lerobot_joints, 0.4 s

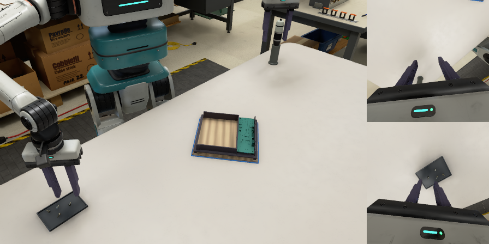R joints 81 55 -98 84 -94 74 52, 501 -359 47, 0 0 -100, -38 -93 0, 40. L joints 87 114 -78 116 95 -98 -20, 245 539 222, 2 0 -100, -39 -92 0, 70. Torso joints 361. Base. Camera 1157 -319 718, -71 35 -61, 45 89 -1
{"right_j1.pos": 80.6, "right_j2.pos": 55.2, "right_j3.pos": -98.2, "right_j4.pos": 83.6, "right_j5.pos": -93.5, "right_j6.pos": 73.7, "right_j7.pos": 51.6, "right_grip.pos": 31, "left_j1.pos": 87.4, "left_j2.pos": 113.8, "left_j3.pos": -77.8, "left_j4.pos": 116.2, "left_j5.pos": 95.2, "left_j6.pos": -97.6, "left_j7.pos": -19.9, "left_grip.pos": 55, "t1.pos": 361.3, "forward.pos": 0.0, "left.pos": 0.0, "turn_left.pos": 0.0}

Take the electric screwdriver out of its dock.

{"right_j1.pos": 80.0, "right_j2.pos": 54.8, "right_j3.pos": -98.3, "right_j4.pos": 83.1, "right_j5.pos": -93.7, "right_j6.pos": 72.9, "right_j7.pos": 51.6, "right_grip.pos": 31, "left_j1.pos": 85.1, "left_j2.pos": 122.7, "left_j3.pos": -74.3, "left_j4.pos": 108.3, "left_j5.pos": 96.3, "left_j6.pos": -100.1, "left_j7.pos": -51.8, "left_grip.pos": 49, "t1.pos": 368.1, "forward.pos": 0.0, "left.pos": 0.0, "turn_left.pos": 0.0}
